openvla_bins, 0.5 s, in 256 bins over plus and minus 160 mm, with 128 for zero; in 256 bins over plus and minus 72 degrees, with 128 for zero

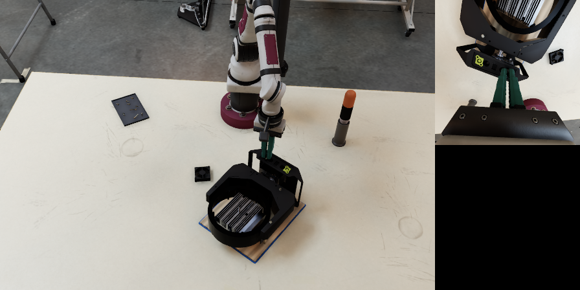R 145 26 1470, 1 68 73, -93 -26 25, 5. Camera 1267, 0 -68 -73

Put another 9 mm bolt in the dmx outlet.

128 131 130 128 128 128 0
